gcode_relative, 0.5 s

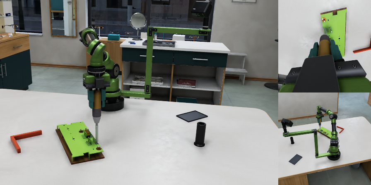R 512 61 203, 0 0 -100, 53 -85 0, 35. Camera 1586 345 612, -95 -10 -31, -12 99 4

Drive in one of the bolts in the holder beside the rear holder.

G91 G1 X-0.1 Y-1.1 Z-2.3 A0.0 B0.0 C0.0 S0.0
